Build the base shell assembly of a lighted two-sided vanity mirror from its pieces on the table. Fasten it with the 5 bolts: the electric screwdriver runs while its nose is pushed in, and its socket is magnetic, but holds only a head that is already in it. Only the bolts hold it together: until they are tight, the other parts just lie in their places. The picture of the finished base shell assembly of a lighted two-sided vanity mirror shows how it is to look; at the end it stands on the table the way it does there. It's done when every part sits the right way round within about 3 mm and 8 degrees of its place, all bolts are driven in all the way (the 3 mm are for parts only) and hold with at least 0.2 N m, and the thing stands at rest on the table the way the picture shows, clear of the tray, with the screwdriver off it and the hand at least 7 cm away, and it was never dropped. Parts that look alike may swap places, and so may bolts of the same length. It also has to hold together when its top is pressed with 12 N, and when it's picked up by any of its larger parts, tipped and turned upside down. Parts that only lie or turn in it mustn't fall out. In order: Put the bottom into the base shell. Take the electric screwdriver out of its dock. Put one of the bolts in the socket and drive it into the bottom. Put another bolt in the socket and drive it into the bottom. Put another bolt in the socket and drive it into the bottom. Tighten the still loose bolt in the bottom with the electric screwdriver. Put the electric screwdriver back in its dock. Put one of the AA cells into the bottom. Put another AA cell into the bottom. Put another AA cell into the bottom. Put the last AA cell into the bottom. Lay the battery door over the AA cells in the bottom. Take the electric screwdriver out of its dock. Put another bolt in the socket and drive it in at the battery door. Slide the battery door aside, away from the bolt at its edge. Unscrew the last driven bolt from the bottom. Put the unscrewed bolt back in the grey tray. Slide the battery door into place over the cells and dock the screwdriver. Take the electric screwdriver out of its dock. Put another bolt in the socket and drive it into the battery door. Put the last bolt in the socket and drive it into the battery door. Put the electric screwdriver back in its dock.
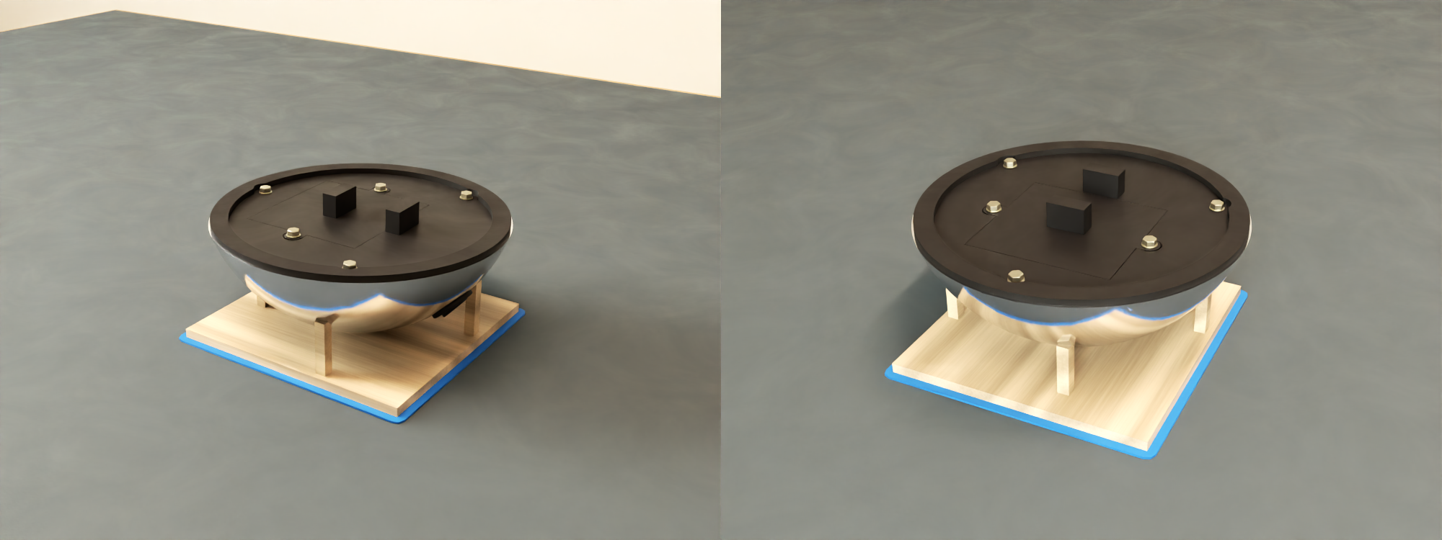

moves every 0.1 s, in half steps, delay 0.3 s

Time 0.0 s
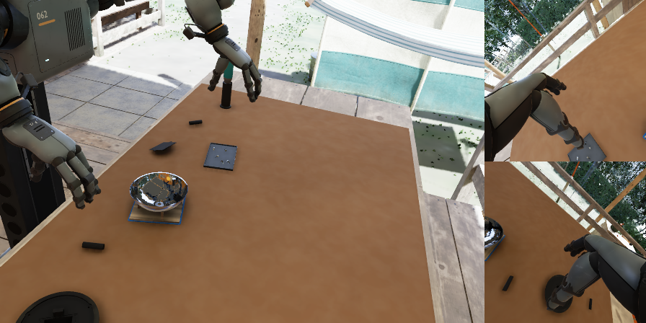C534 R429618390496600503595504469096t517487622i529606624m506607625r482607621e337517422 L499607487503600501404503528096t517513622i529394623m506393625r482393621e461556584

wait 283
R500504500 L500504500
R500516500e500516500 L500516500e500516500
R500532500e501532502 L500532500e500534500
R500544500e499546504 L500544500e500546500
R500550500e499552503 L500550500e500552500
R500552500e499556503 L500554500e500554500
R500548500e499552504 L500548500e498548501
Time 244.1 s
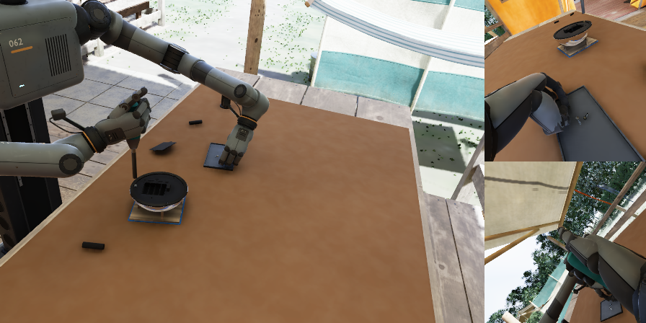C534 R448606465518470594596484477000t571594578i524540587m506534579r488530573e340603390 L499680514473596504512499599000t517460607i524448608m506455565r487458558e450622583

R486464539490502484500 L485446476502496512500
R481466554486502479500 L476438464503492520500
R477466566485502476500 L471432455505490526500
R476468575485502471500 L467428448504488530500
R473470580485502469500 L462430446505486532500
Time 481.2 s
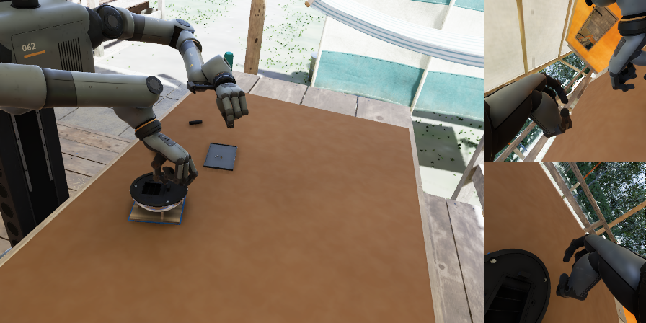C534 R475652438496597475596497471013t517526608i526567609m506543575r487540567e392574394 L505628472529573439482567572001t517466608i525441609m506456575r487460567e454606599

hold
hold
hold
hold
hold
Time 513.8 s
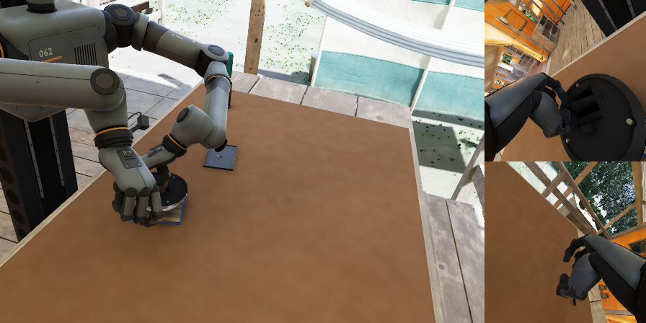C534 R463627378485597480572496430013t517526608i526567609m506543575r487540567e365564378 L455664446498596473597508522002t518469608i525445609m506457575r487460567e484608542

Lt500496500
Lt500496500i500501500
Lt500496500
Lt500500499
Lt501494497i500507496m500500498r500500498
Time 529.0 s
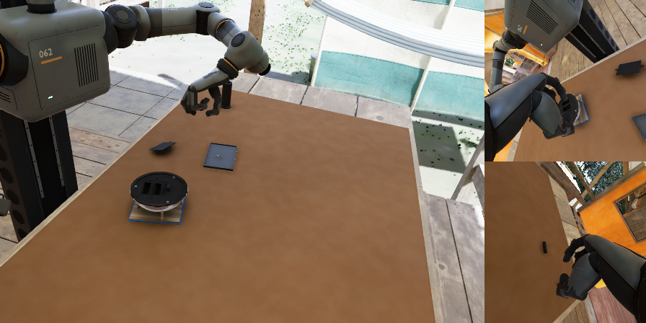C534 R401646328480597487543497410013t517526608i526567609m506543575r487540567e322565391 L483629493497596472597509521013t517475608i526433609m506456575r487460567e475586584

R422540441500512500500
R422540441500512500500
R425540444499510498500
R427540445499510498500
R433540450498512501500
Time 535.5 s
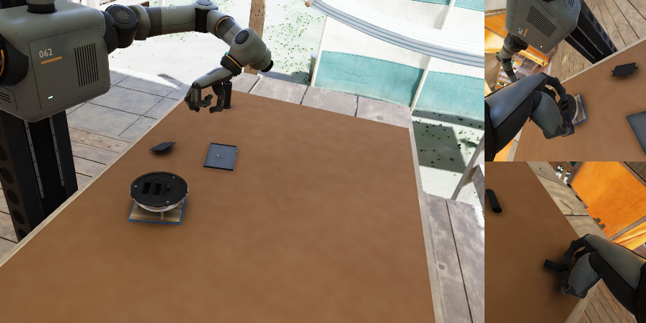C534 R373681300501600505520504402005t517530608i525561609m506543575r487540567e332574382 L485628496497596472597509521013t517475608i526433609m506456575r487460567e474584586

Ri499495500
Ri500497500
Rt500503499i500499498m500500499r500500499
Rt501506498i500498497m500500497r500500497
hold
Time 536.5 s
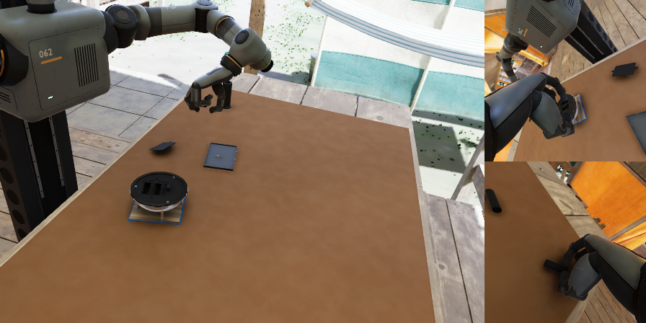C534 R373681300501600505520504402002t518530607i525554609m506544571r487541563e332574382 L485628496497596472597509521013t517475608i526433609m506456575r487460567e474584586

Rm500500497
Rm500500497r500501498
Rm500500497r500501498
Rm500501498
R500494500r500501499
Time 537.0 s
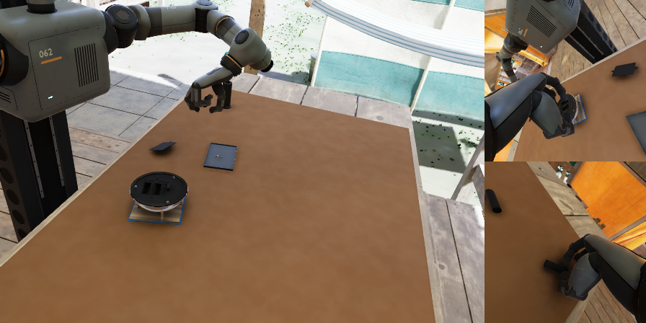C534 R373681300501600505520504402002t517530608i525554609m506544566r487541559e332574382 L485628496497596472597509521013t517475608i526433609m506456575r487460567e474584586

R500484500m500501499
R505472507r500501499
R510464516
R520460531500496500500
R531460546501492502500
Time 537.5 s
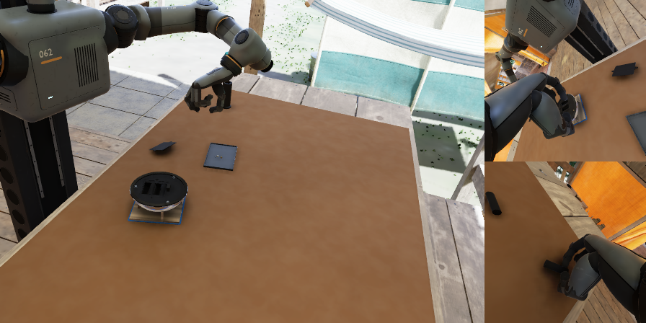C534 R373678300501600505520504402003t517530608i525554609m506545564r487542557e331573382 L485628496497596472597509521013t517475608i526433609m506456575r487460567e474584586

R543462561503486501500
R550466575503482503500
R556470586503480503500
R557474588503478503500
R559478589503476503500
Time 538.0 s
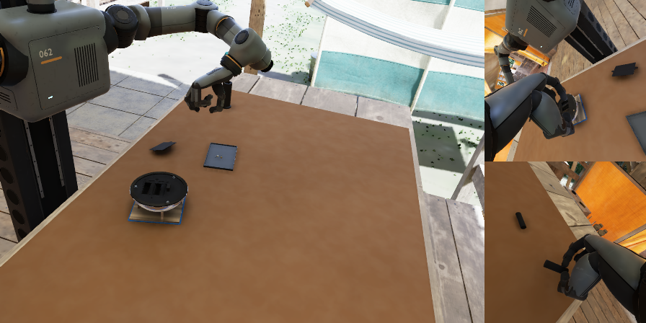C534 R381668313500600505527505404003t517530608i525554609m506545563r486543556e325567388 L485628496497596472597509521013t517475608i526433609m506456575r487460567e474584585

R560482591503478503500
R558484590503478503500e488498508
R559484589503478501500
R559484589501478502500
R558488590501478502500
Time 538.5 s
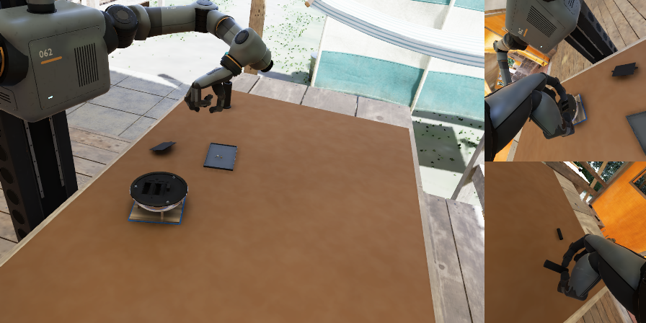C534 R398661340495600506548508412003t517530608i525554609m506545563r486543556e319563393 L485628496497596472597509521013t517475608i526433609m506456575r487460567e474584586

R560488591500478500500
R558490590498478501500
R558492590498478501500
R558492590498480501500
R557492588498480501500
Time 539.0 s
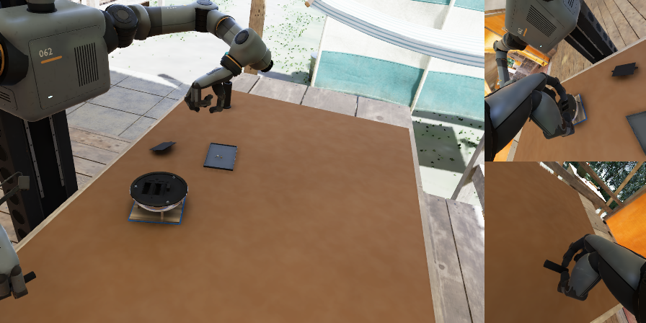C534 R412658362493600504563507423003t517530608i525554609m506545563r486543556e320563392 L485628496497596472597509521013t517475608i526433609m506456575r487460567e474584586

R558492590498478501500
R558494592496478501500
R558496592496480499500
R558496590494480500500
R559496589494480500500e597518468
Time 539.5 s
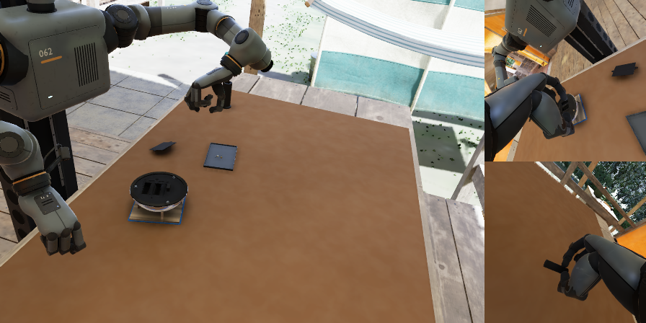C534 R428656387492600500577506437003t517530608i525554609m506545563r486543556e330565385 L485628496497596472597509521013t517475608i526433609m506456575r487460567e474584586

R558498592492478501500
R558498592491478499500
R556500591491480499500
R555500589491480499500e623522505
R550502582490482501500 Le500502500
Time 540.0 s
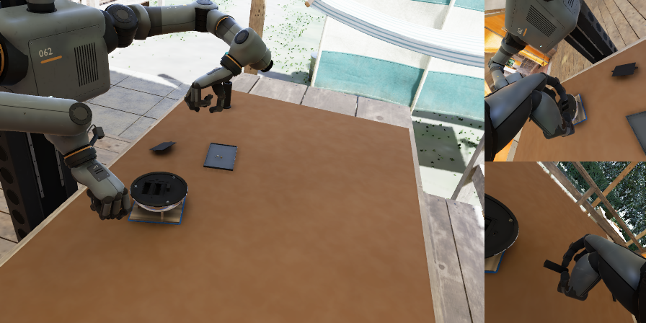C534 R443655413493599492588503452003t517530608i525554609m506545563r486543556e354571377 L485628496498596472597509521013t517475608i526433609m506456575r487460567e474584586

R543504572489484500500
R535506562491484499500
R531504551492486501500
R522508537494490500500
R516510528496494499500
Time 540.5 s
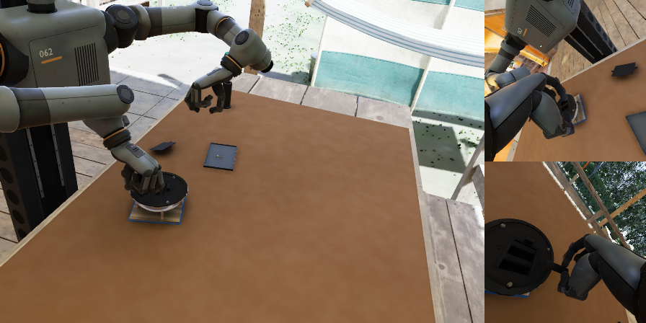C534 R456656435495598482595499468003t517530608i525554609m506545563r486543556e384578379 L485628496497596472597509521013t517475608i526433609m506456575r487460567e474584586

R508508516
hold
R500500500
hold
hold
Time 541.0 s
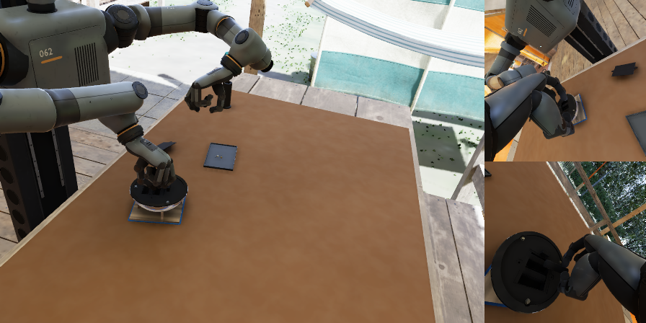C534 R461658443496597477597498474003t517530608i525554609m506545563r486543556e397582384 L485628496497596472597509521013t517475608i526433609m506456575r487460567e474584586

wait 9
R499502503498500501500t501504498
R499508509
R499512515496500499500
R498514518494500500500i500495497
R497514516496500499500
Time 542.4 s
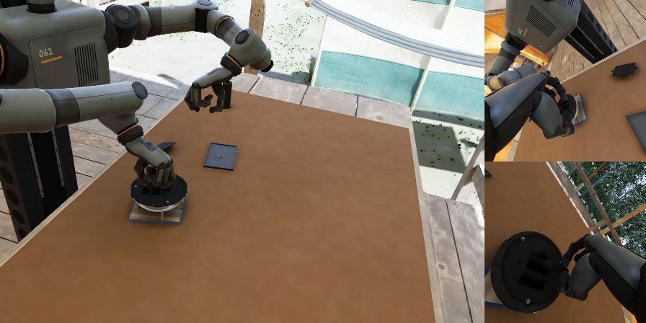C534 R461658443496597477597498474003t517530608i525554609m506545563r486543556e397582384 L485628496497596472597509521013t517475608i526433609m506456575r487460567e474584586

R498516511
R498514507
R499508504
hold
R500500500
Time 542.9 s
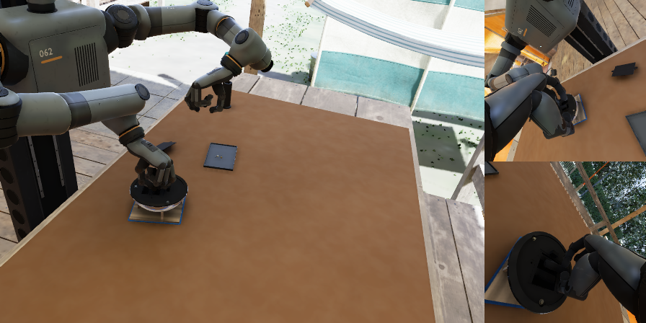C534 R461662447496596474597497474003t517530608i525554609m506545563r486543556e403585387 L485628496497596472597509521013t517475608i526433609m506456575r487460567e474584586

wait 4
R500502500
R500504500
R499506503
R499506503
R499506503
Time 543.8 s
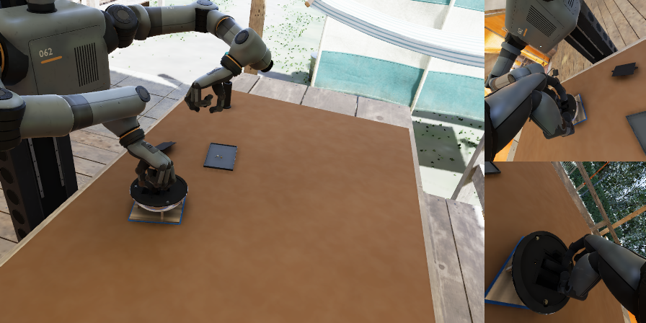C534 R461663447496596474597497474003t517530608i525554609m506545563r486543556e403586388 L485628496497596472597509521013t517475608i526433609m506456575r487460567e474584586

hold
R500502500
R500502500
hold
R498500501498502501500
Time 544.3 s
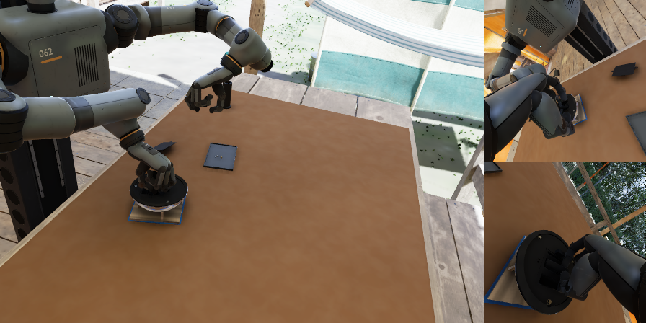C534 R460664448496596474597497474003t517530608i525554609m506545563r486543556e404587388 L485628496497596472597509521013t517475608i526433609m506456575r487460567e474584586

hold
R500500500500500500500
hold
hold
hold
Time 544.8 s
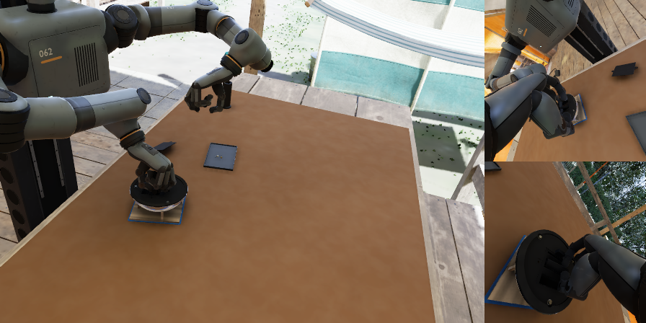C534 R460665448496596473596497473003t517530607i525554609m506545563r486543556e404587389 L485628496497596472597509521013t517475608i526433609m506456575r487460567e474584586

hold
R499500503
hold
R499502504
hold
R499502504
R500500500
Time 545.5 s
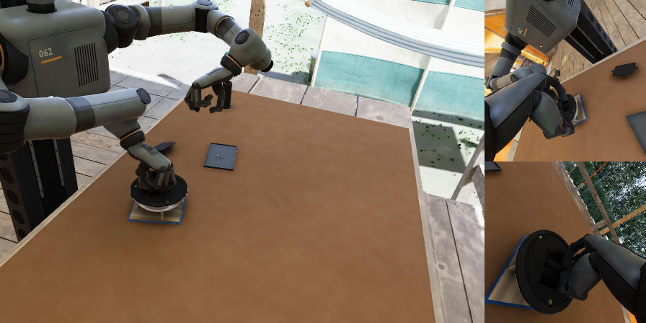C534 R460665448496596473596497473003t517530607i525554609m506545563r486543556e404587389 L485628496497596472597509521013t517475608i526433609m506456575r487460567e474584586

Rt501503499
hold
hold
hold
hold
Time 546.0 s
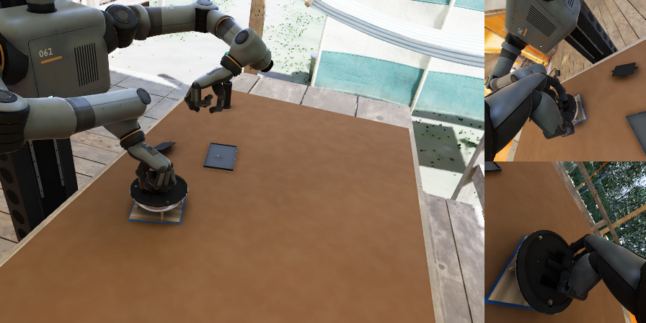C534 R460665448496596473596497473003t517530608i525554609m506545563r486543556e404587389 L485628496497596472597509521013t517475608i526433609m506456575r487460567e474584586

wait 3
Ri500496497
Rt500501500i500499499
Rt500499500i500501500
Rt500498500i500501500
Rt500497500i500502500
Rt500497500i500503500
Rt500495500i501508500m500500502r500499502
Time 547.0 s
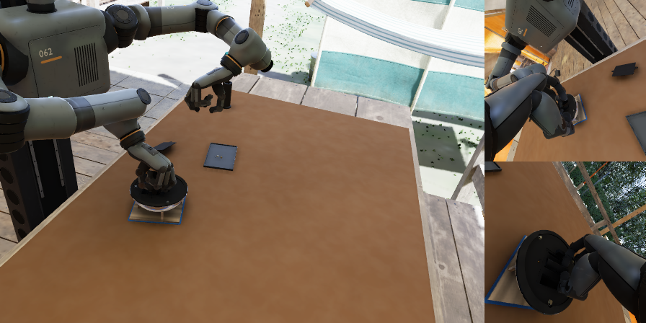C534 R460665448496596473596497473003t517530608i525555609m506545563r486543556e404587389 L485628496497596472597509521013t517475608i526433609m506456575r487460567e474584586

Rt500497500i501512500m500499506r500499505
Rt501500500i501512500m500498507r500497506
Rt500503500i501509500m500499507r500498506
R499498498t500503500m500500506r500499505
R497494492i500501500r500500504
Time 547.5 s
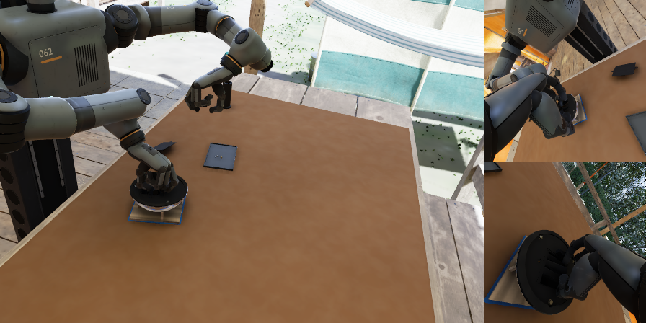C534 R460665448496596473596497473014t517524608i526566609m506544568r487541561e404587389 L485628496497596472597509521013t517475608i526433609m506456575r487460567e474584586

R498488488i500497500
R497486484i499495500
R495486485
R497492491
Ri500499500
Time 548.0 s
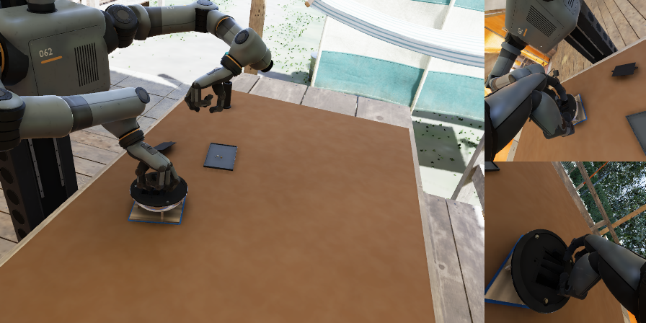C534 R460663446496596473596497474012t517527608i526568609m506544574r487540566e402585387 L485628496497596472597509521013t517475608i526433609m506456575r487460567e474584586

hold
Ri500497500
Rt500504500i499495500
hold
Rt500504500i499495500
Ri499495500
Rt500502500i499495500
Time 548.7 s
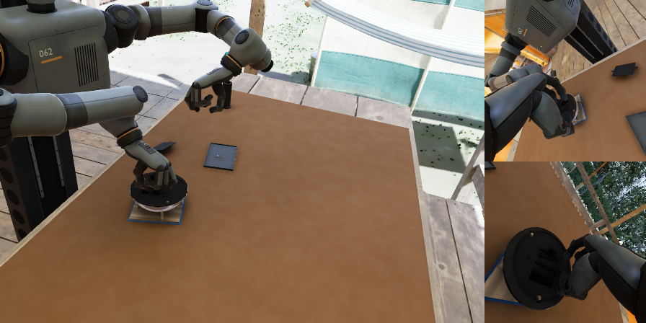C534 R460662445496596473596497473007t517529608i525562609m506544574r487540566e401584386 L485628496497596472597509521013t517475608i526433609m506456575r487460567e474584586

Rt500502500i499495500
Rt500503500i500495500
Rt500504500i500495500
Rt500504500
Rt500504500
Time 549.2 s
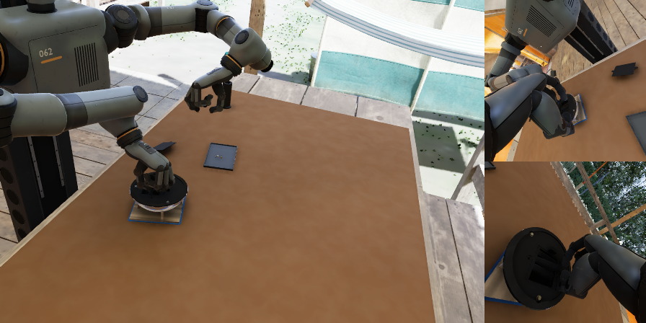C534 R460662445496596473596497473000t517533608i525555609m506544574r487540566e401584386 L485628496497596472597509521013t517475608i526433609m506456575r487460567e474584586

Rt500505500
Rt500505500
Rt500502499i500498499
Rt501508495i499492494m500500498r500501499
Rt503515490i499485489m500500497r500500497
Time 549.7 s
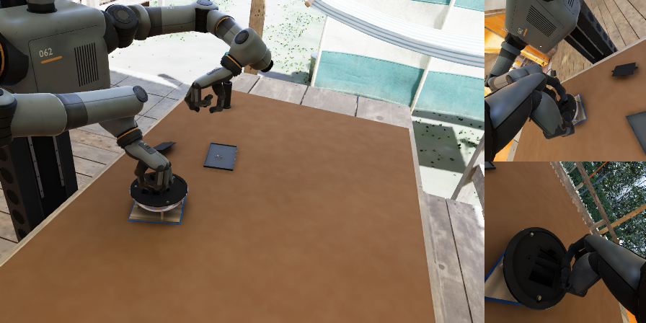C534 R460662445496596473596497473000t517538608i524551609m506544574r487540566e401584386 L485628496497596472597509521013t517475608i526433609m506456575r487460567e474584586

Rt504520487i498482485m500500497
Ri499483486m500500497r500500497
R498500501t505513493i499488491m500500497r500500497
R496500501t504506497i499494496m500500497r500500497
R494502502t505507497i500493496m500500497r500501498
